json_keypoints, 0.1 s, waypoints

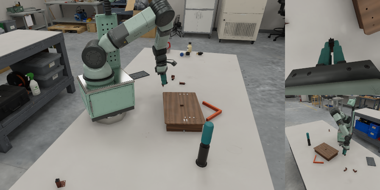R -45 412 89, 13 13 -98, 71 -70 0, 12. Camera 920 -245 697, -76 39 -52, 46 89 -2
{"arm": {"points": [-60.5, 397.0, 207.4, -56.3, 423.4, 89.3, -33.6, 400.9, 89.4]}}

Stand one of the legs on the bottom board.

{"arm": {"points": [-73.6, 383.6, 202.9, 1.7, 409.4, 112.0, 5.9, 382.5, 111.9]}}
